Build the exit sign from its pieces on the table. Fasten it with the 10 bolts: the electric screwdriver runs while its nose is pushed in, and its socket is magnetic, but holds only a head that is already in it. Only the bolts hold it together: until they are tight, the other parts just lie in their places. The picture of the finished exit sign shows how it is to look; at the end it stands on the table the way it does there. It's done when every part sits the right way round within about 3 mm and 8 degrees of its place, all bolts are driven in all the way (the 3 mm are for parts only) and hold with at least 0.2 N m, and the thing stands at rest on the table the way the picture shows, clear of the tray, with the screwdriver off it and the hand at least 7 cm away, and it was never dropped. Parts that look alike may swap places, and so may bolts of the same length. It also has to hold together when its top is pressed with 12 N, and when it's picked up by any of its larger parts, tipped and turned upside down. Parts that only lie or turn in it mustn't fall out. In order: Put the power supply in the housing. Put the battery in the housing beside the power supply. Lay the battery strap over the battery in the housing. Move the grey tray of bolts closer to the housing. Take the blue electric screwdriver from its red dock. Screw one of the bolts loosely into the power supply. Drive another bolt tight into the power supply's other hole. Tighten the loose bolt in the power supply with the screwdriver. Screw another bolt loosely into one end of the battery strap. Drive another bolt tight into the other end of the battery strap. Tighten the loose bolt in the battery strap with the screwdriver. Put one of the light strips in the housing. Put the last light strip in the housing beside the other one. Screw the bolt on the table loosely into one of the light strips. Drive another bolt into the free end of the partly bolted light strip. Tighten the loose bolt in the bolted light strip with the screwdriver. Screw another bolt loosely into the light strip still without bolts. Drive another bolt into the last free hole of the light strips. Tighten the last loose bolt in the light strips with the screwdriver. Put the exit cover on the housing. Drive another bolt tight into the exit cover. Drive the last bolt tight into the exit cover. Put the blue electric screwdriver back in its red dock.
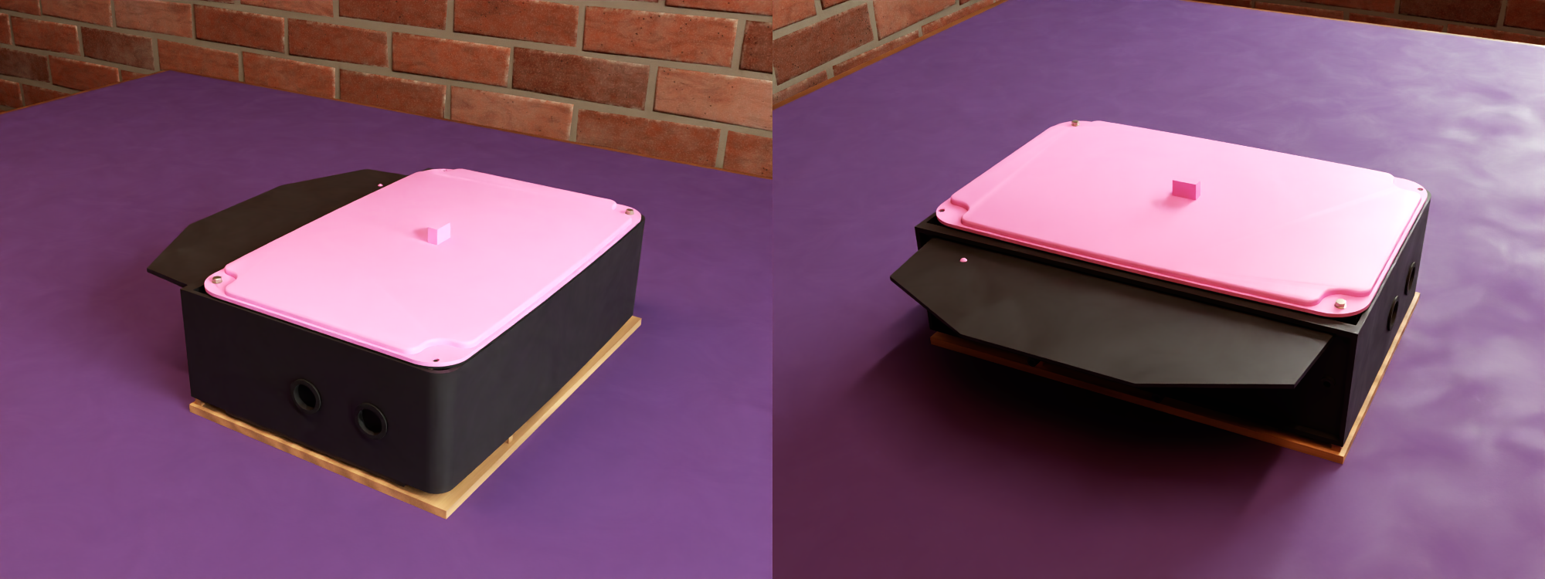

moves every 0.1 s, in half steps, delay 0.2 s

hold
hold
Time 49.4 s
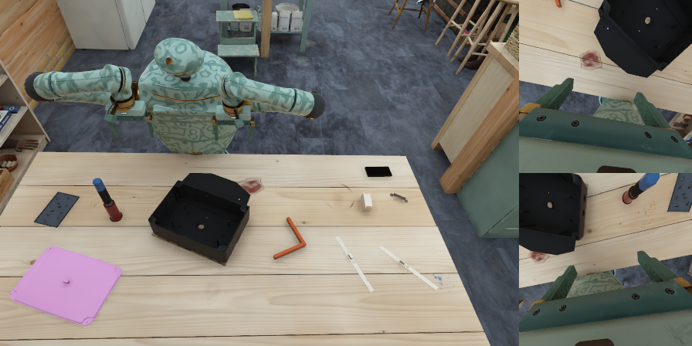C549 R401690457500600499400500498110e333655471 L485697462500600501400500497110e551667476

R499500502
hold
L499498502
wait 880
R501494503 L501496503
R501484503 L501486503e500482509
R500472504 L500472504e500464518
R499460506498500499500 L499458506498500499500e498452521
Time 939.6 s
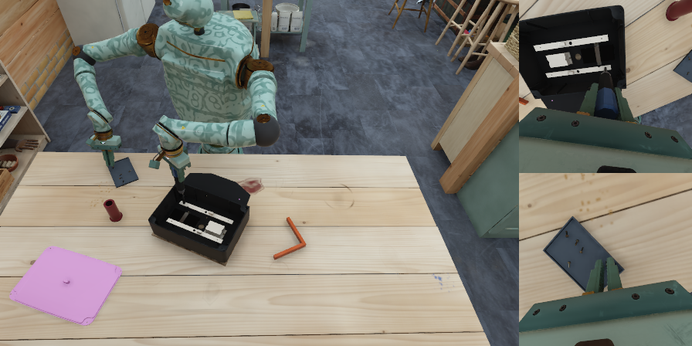C549 R349763486500594467400500501008e323681564 L437719434499600499427500568027e509654428

L502498501
hold
hold
hold
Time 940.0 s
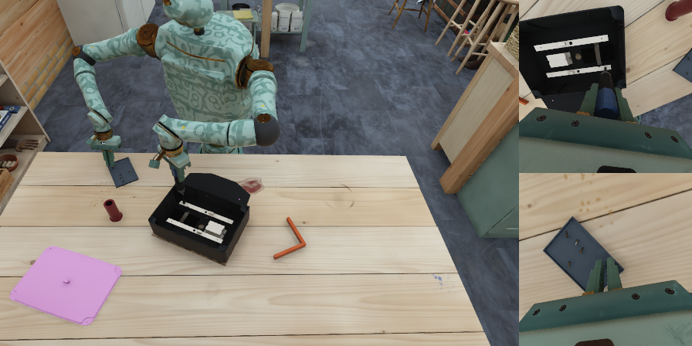C549 R349763486500594467400500501008e323681564 L437719434499600499427500568027e509654428

hold
hold
hold
hold
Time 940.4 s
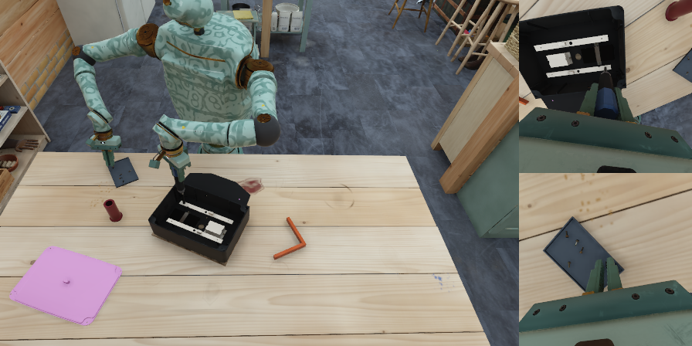C549 R349763486500594467400500501008e323681564 L437719434499600499427500568027e509654428

hold
hold
hold
hold
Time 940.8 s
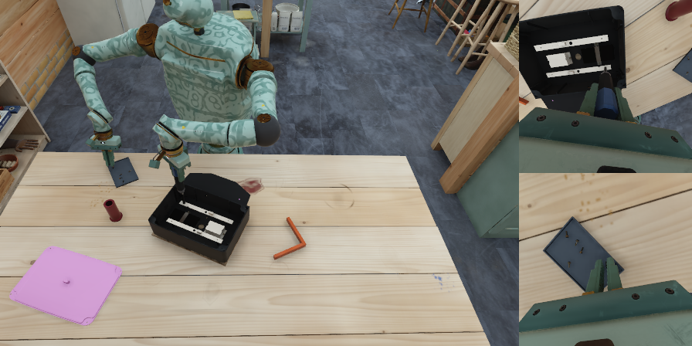C549 R349763486500594467400500501008e323681564 L437719434499600499427500568027e509654428

hold
hold
hold
hold
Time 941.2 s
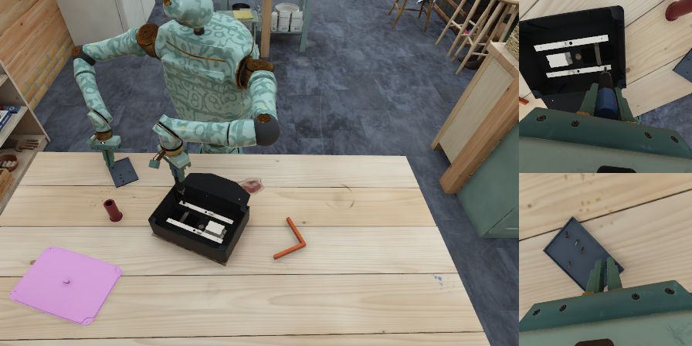C549 R349763486500594467400500501008e323681564 L437719434499600499427500568027e509654428

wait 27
R500502500
R499508497500504500500
R499516497500506500500
R501520498
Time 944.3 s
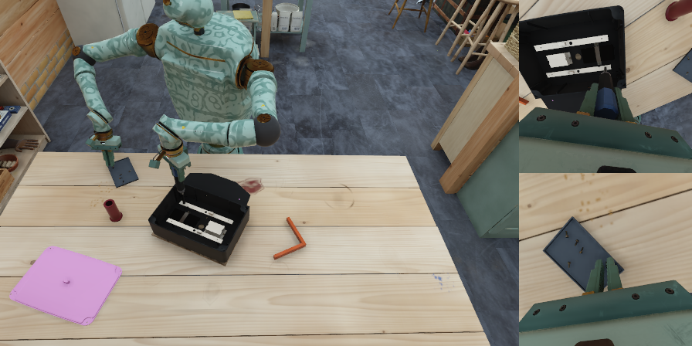C549 R349764486500594467400500503008e323682564 L437719434499600499427500568027e509654428

R503520499
R503514499
R500508500
R500504500500502500500
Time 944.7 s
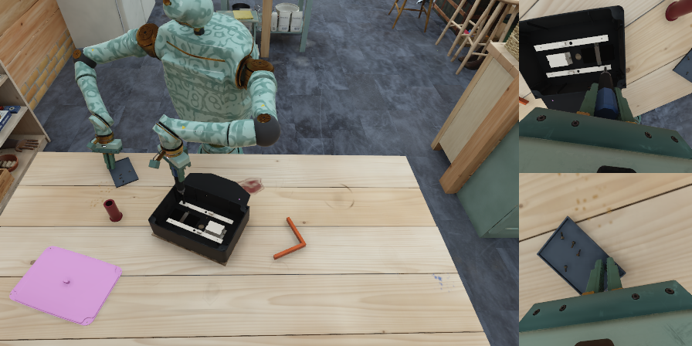C549 R349768486499594467400500504008e324684562 L437719434499600499427500568027e509654428

hold
hold
R502500501500500500503
R502500501500500500503
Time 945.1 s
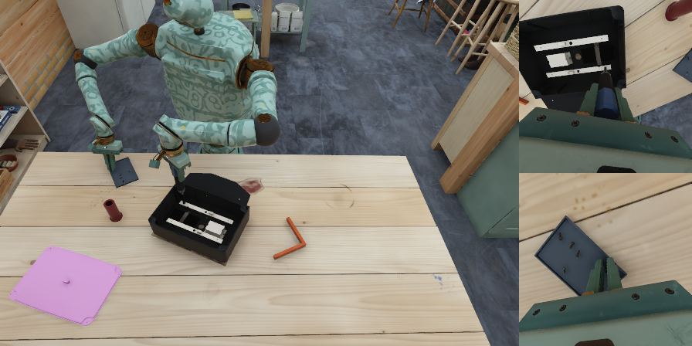C549 R349769485499594467400500505008e324684562 L437719434499600499427500568027e509654428

R501500503500500500503
R502500505500498500503
R502500510500500500503
R500498509500500500503
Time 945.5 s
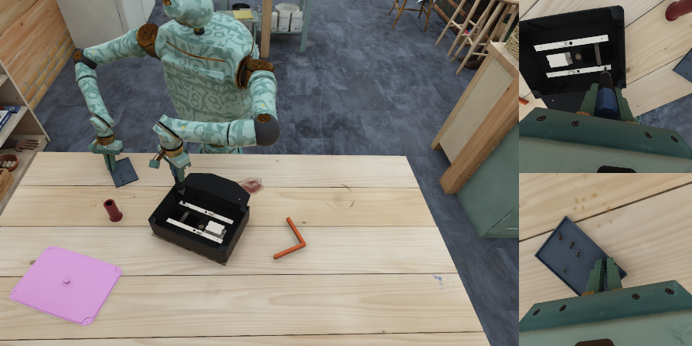C549 R349769486499594467400500504008e324684563 L437719434499600499427500568027e509654428

R498500508500500500497
R500502504
R501504503
R501504503500500500497
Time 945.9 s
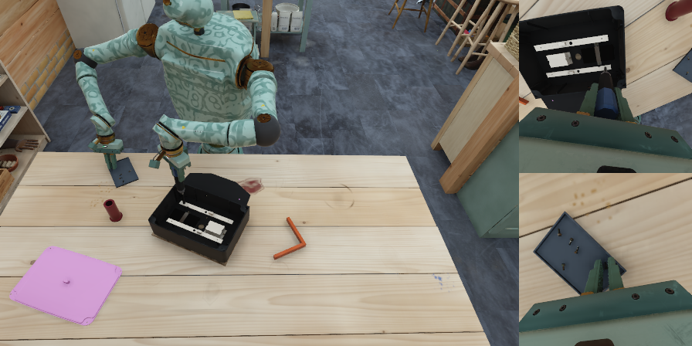C549 R349769487499594467400500505007e324684564 L437719434499600499427500568027e509654428

hold
hold
hold
hold
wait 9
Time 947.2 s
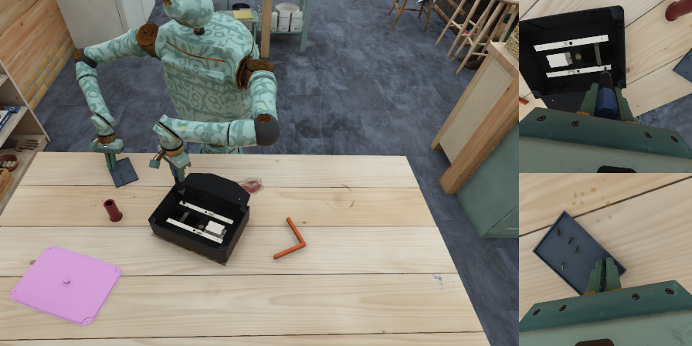C549 R349769487499594466400500505006e324684564 L437719434499600499427500568027e509654428

R499502502502500501505
hold
R502500501
R502496501
R502488501500500500497
R501478498
